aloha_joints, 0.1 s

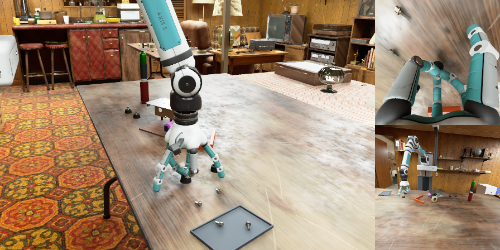R joints 19 55 103 0 21 -109, 531 -165 19, 0 0 -100, 1 100 0, 0, tips 0 -6 132, 89 -29 145, 5 7 132, -6 7 133, -89 -29 145. Torso joints 755. Base. Camera 230 -858 437, 38 86 -35, 92 -40 0
[0.337, 0.960, 1.804, -0.001, 0.375, -1.898, 0.00, 0.000, -0.006, 0.132, 0.089, -0.029, 0.145, 0.005, 0.007, 0.132, -0.006, 0.007, 0.133, -0.089, -0.029, 0.145, 0.755, 0.000, 0.000, 0.000]

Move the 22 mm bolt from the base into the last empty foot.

[0.336, 0.963, 1.800, -0.002, 0.375, -1.898, 0.00, -0.002, 0.008, 0.119, 0.089, -0.029, 0.145, -0.008, -0.006, 0.113, 0.004, -0.001, 0.125, -0.089, -0.029, 0.145, 0.755, 0.000, 0.000, -0.001]
